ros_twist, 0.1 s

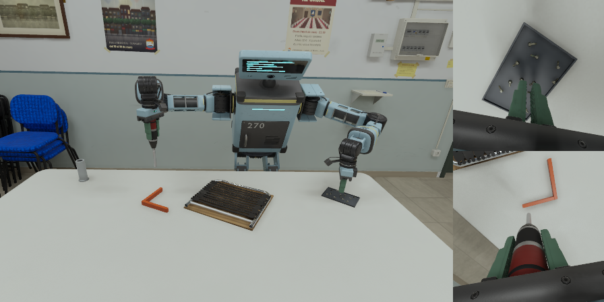R 450 -538 287, 0 1 -100, 89 -46 -1, 37. L 472 312 41, 0 0 -100, -93 35 0, 8. Base. Camera 1504 -263 654, -92 3 -38, 3 100 2

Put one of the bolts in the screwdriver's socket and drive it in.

right_twist: {linear: {x: 0.000, y: 0.000, z: 0.000}, angular: {x: 0.00, y: 0.00, z: 0.00}}
right_gripper: {position: 0.000}
left_twist: {linear: {x: -0.002, y: 0.028, z: 0.003}, angular: {x: -0.01, y: 0.00, z: 1.85}}
left_gripper: {position: 0.009}
cmd_vel: {linear: {x: 0.000, y: 0.000}, angular: {z: 0.00}}
